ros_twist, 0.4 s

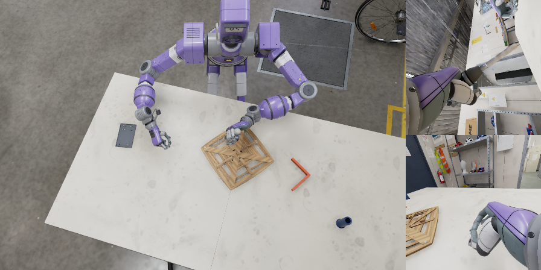R 519 -325 82, 8 67 -74, 100 -7 4, 0, tips 18 40 106, 20 53 107, 7 45 63, -10 43 56. L 607 2 262, 100 -8 -4, 5 87 -48, 0, tips 35 -64 103, 20 -37 68, 5 -36 67, -10 -34 61. Base. Camera 1170 -88 1689, -40 -4 -92, -1 100 -3

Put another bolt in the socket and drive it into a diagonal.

right_twist: {linear: {x: 0.053, y: 0.153, z: 0.040}, angular: {x: 0.28, y: 0.05, z: 0.30}}
right_gripper: {position: 0.001}
right_thumb: {thumb_x: 0.000, thumb_y: 0.000, thumb_z: 0.000}
right_index: {index_x: 0.000, index_y: 0.000, index_z: 0.000}
right_middle: {middle_x: 0.000, middle_y: 0.000, middle_z: 0.000}
right_ring: {ring_x: 0.000, ring_y: 0.000, ring_z: 0.000}
left_twist: {linear: {x: -0.030, y: -0.012, z: 0.005}, angular: {x: -0.30, y: 0.24, z: 0.58}}
left_gripper: {position: 0.000}
left_thumb: {thumb_x: 0.000, thumb_y: 0.000, thumb_z: 0.000}
left_index: {index_x: 0.000, index_y: 0.000, index_z: 0.000}
left_middle: {middle_x: 0.000, middle_y: 0.000, middle_z: 0.000}
left_ring: {ring_x: 0.000, ring_y: 0.000, ring_z: 0.000}
cmd_vel: {linear: {x: 0.000, y: 0.000}, angular: {z: 0.000}}
